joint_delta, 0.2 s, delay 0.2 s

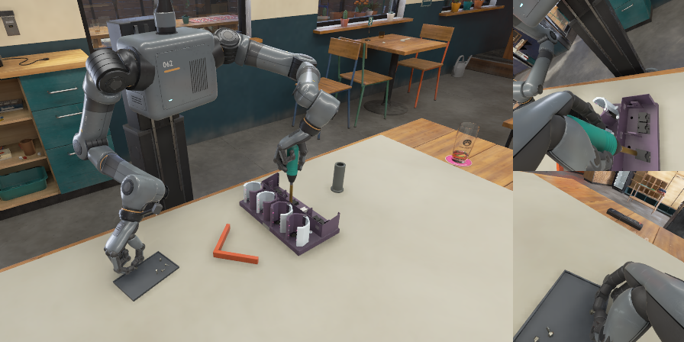R joints -33 13 -6 121 -24 -79 104, 333 -411 17, 25 5 -97, -4 -100 -7, 0, tips 17 39 107, 24 51 109, 6 44 68, -13 41 60. L joints 57 51 -56 102 106 -90 -93, 489 101 173, 14 -2 -99, 86 50 11, 28, tips 17 -26 123, 26 -71 124, 6 -69 124, -14 -43 56. Torso joints 683. Base. Camera 1042 -695 731, -57 64 -51, 75 66 -1

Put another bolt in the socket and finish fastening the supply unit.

R491501500512504511496500t500501499i500498498m500500500r500499501 L500501501503500500502485t502474491i501513497m499512496r500501501 B500500500
